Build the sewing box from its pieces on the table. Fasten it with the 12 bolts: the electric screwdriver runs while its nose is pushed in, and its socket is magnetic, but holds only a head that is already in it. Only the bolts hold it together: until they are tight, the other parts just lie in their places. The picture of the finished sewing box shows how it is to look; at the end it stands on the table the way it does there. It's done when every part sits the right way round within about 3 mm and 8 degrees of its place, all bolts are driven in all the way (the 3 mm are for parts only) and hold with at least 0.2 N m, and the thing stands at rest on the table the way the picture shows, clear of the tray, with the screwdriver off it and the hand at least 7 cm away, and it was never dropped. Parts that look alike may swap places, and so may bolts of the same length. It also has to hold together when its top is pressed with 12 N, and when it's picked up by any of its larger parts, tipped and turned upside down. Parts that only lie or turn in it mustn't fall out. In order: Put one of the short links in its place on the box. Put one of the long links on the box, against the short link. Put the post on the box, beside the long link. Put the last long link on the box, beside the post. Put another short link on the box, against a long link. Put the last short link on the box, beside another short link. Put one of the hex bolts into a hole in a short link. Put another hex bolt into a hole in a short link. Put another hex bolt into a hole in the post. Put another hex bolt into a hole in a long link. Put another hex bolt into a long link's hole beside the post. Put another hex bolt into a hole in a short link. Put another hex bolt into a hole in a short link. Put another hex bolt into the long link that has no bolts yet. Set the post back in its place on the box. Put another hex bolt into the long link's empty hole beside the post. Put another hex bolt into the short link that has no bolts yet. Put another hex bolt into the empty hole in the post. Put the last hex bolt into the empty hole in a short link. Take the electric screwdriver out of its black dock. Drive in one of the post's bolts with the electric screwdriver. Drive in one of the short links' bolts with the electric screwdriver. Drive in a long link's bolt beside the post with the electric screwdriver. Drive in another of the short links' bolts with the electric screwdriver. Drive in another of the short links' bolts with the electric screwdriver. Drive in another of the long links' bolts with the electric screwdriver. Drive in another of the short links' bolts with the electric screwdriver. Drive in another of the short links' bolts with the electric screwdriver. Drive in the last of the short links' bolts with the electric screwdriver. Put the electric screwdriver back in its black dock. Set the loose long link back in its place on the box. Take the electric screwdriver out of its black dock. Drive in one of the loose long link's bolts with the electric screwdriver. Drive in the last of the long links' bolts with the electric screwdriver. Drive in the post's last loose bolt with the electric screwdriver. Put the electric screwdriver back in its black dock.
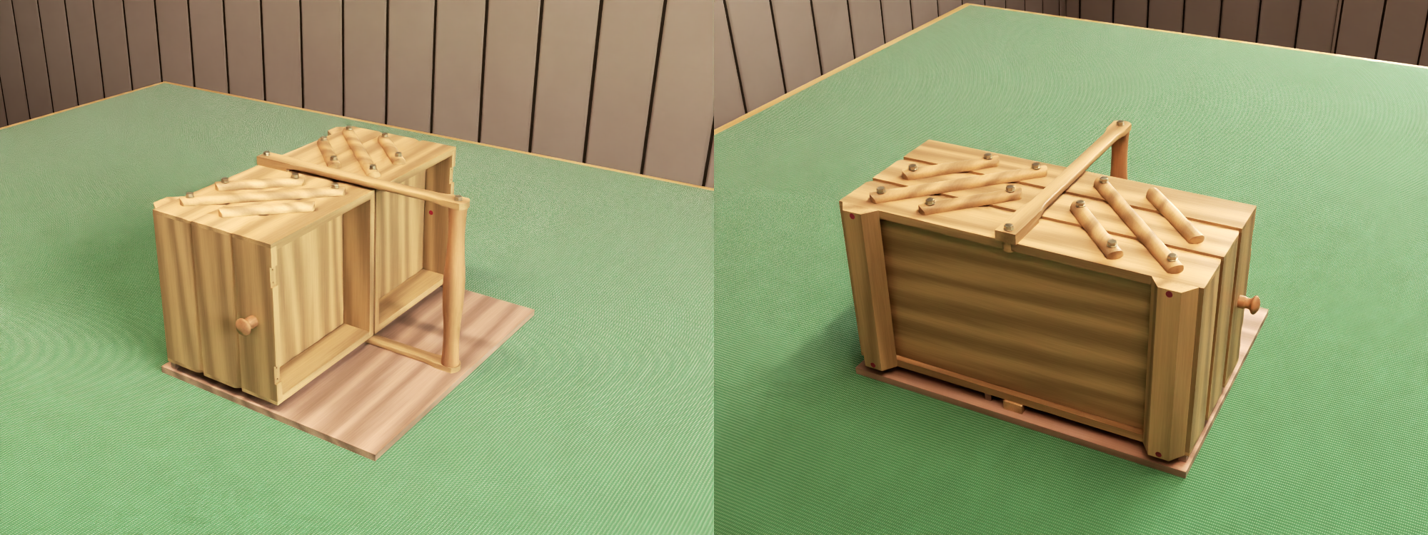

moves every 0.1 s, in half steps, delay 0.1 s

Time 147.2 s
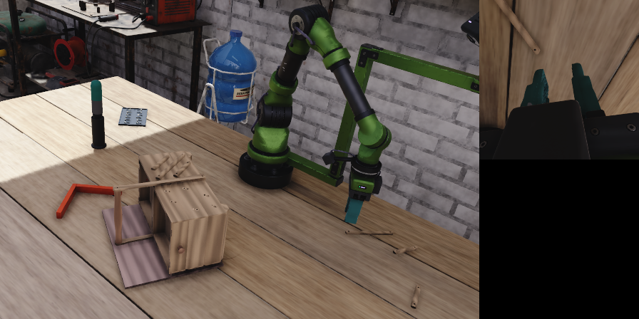C529 R590658474500600500479500402032e548550516

R541530529499466498500
R533524525499472498500
R526518521500480500500
R517512516500486500500
R511508509500492500500e498506488
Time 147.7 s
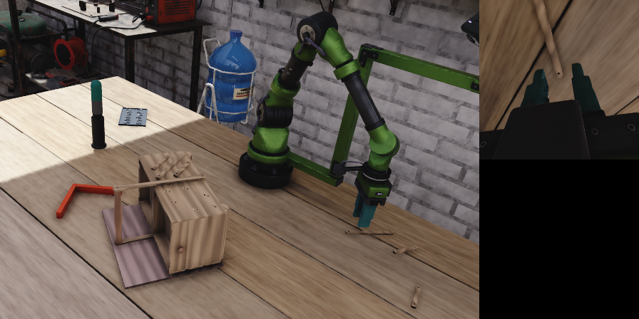C529 R600665481500600500507500400032e553553511

hold
hold
hold
hold
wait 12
R503502501500500500497
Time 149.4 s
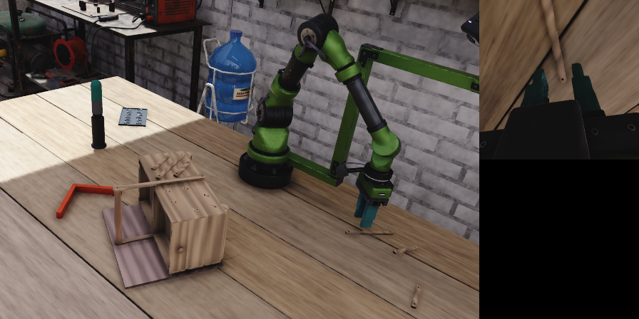C529 R601666482500600500511500401032e553554510

R509512501
R517524501
R522530504e510522465
R522530504500498500497
R513526502e506520471
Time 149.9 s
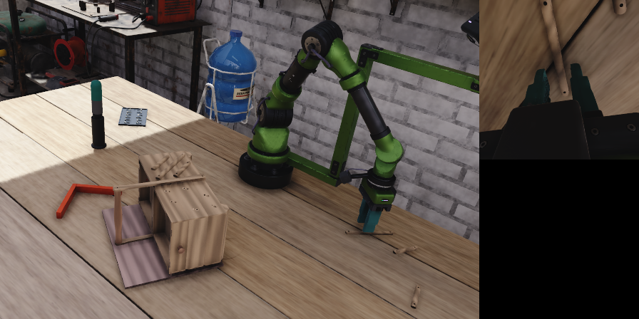C529 R605671483500600500511500401026e555557506

R507522502500500500497
R502520499
R499518498499500498497
hold
R498506501500500500497
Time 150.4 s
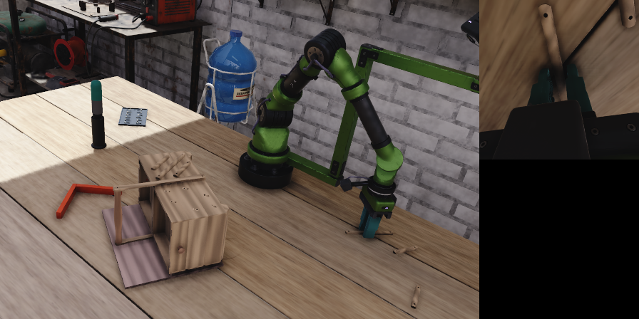C529 R606676483500600500511500401020e557561501

hold
R498506501500500500497
hold
R498506501500500500497
hold
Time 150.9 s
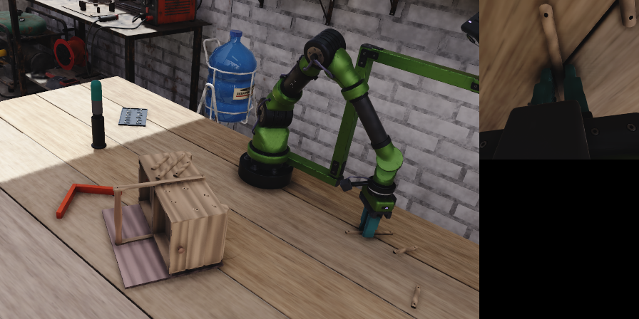C529 R606676483500600501511501401014e557561501

R498506501500500500497
hold
R499506498500500500497
hold
hold
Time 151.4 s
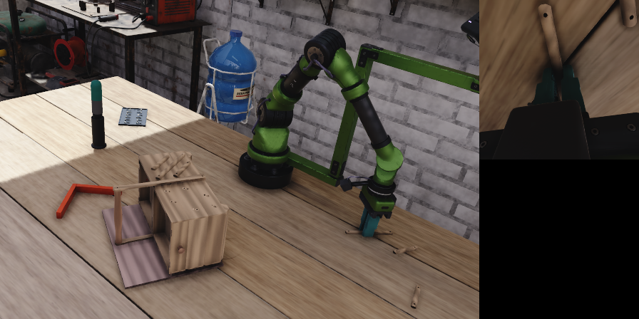C529 R606676483500600501511501401011e557561501

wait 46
R499506498500500500496
R497492499
R497474499
R485454484497504497500
R465442463491510492500
R446444448486516490500
R435450439484518488500
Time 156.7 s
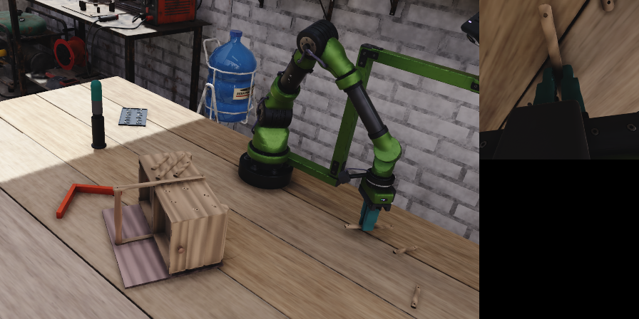C529 R602667479503600497508497400011e551556506

R425454440481520487500
R420452443481520487500
R419450448480520489500
R416450451481522491500
R411452456481522491500
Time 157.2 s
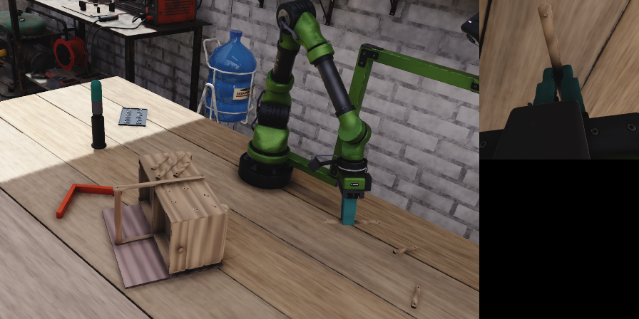C529 R583654464512597479489481403011e540548522

R409454463481522491500
R407456470481522491500
R405454477481522491500
R404452482479522494500
R403452486479524494500
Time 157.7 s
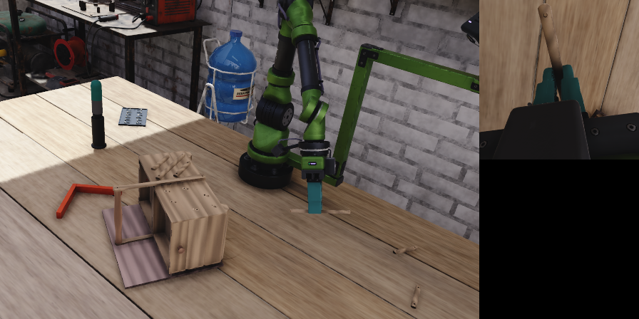C529 R558642454514590460467466412011e542544540

R403452490479524494500
R403452497479524494500
R405452504478526496500
R405454511479526498500
R402454514479526498500
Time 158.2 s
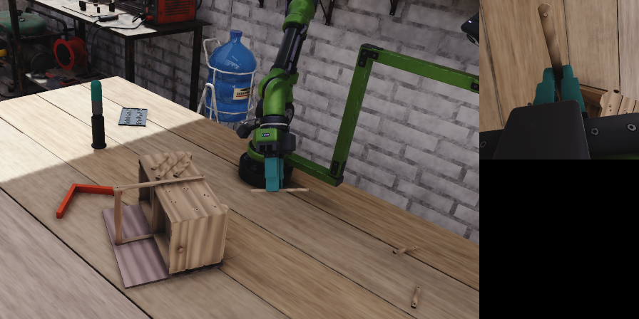C529 R532629453508580440447452430011e549545552

R398456517480526498500
R398458517480528498500
R402464514479528498500
R410476507481524500500
R421488502485520500500
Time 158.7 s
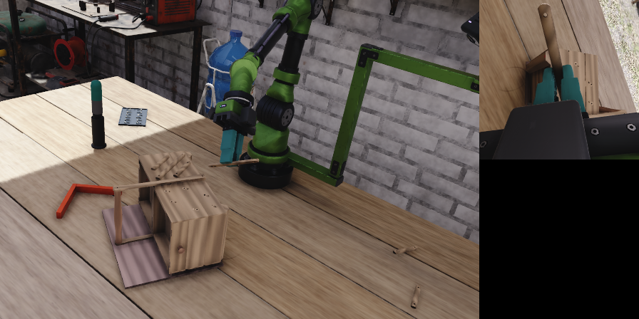C529 R506617457493566426431443456011e550545557

R441494499490516501500
R460496500492512500500
R479498498
hold
hold
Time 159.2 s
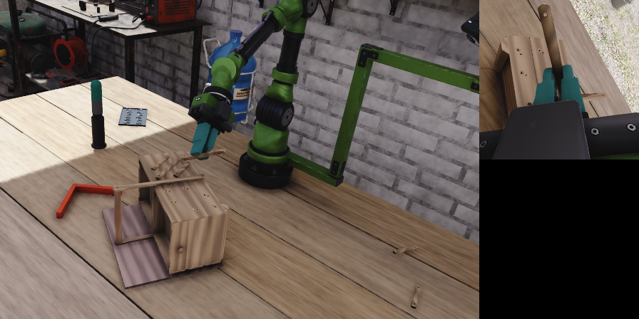C529 R491615457483559421426439470011e546544554

hold
hold
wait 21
R501502497504496501500
R501504496511490501500
R498508494519486500500
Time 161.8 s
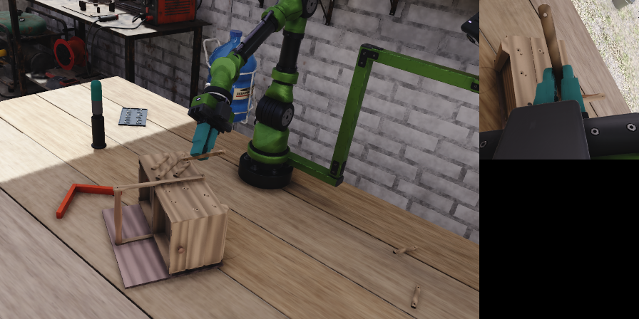C529 R492615456485561422427440467011e546544554

R498512492525482499500
R497512490527478500500
R495512491530478501500
R497512490532478501500
R495514491532480503500
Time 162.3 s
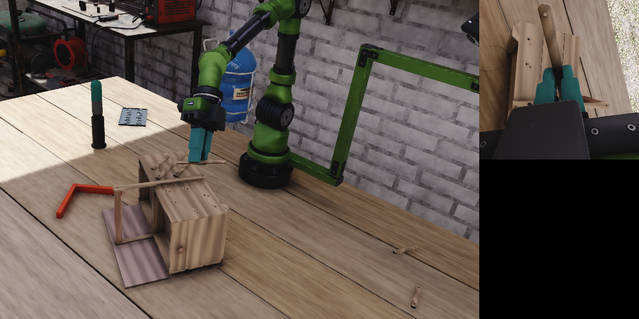C529 R491618454497578438436451441011e540544546

R493514492532480503500
R493512492532480503500
R493512492533482504500
R493512492533482504500
R493512492533484504500
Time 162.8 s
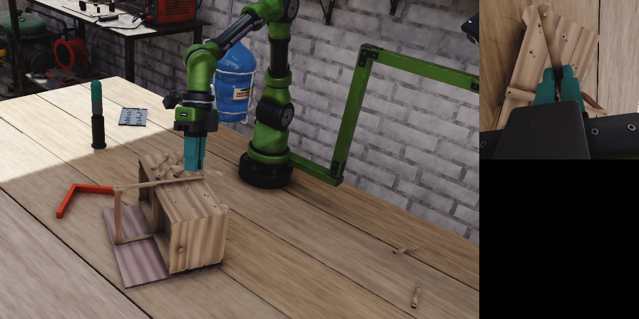C529 R489622452504593464449471419011e531545534

R493512492533484504500
R491514492533486506500
R490518495531486507500
R492524496525490507500
R494528495518492505500
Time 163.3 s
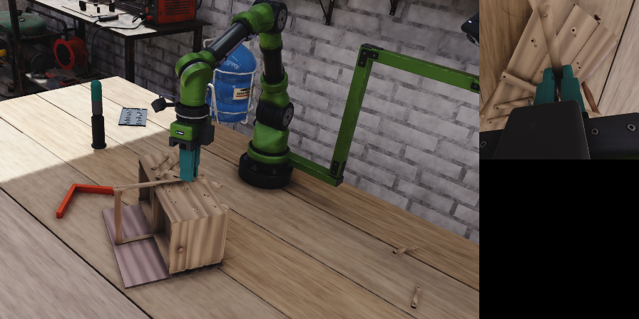C529 R487626450502600494462495408011e524550521

R497528499
R500526500
R500514500500500500500
hold
R500500500
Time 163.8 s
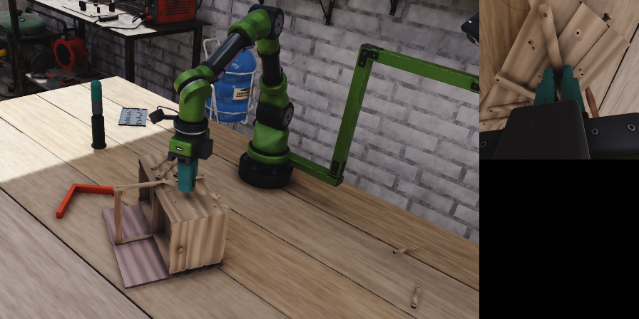C529 R487631450500600500465500406011e522553516

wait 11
R500504500
R500516500
R499524498
R499522498
R500516500
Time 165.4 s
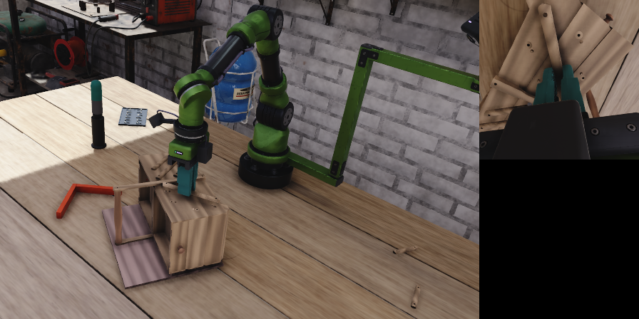C529 R487634449501600500465500406011e521553515

hold
R500504500
R500504500
hold
R500502500
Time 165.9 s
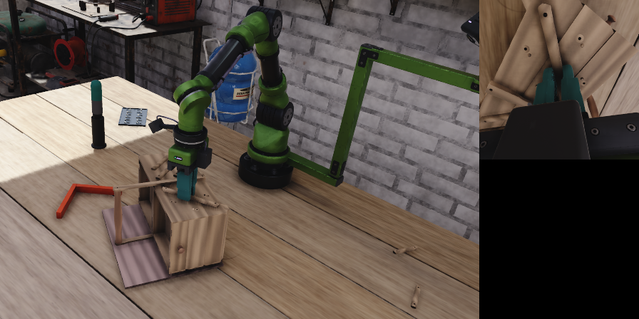C529 R487637449500600500465500406011e521553514

R500502500
R500504500
hold
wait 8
R500502500502498499514
R500502500502498499510
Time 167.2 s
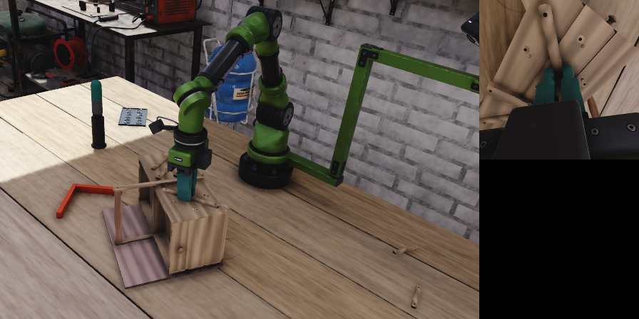C529 R487637449500600500465500406011e521554514

R500502500500500500500
hold
hold
hold
hold
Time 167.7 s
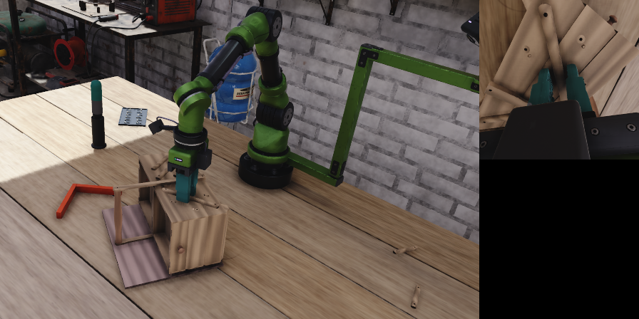C529 R486637450500600500465501406021e521554514

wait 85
R500496500
R502480499
R510466499500498500511
R540462494500488500500
R571466486500478500500
R591474482500474500500
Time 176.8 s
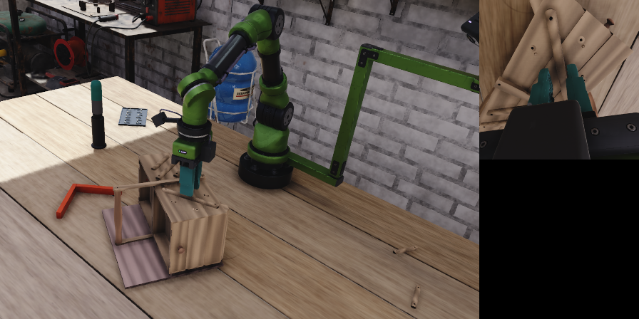C529 R490632449500600500468501405021e523552516

R599480482500472500500
R605488482500470500500
R605496482500470500500
R605504480500468500500
R604510478499468498500
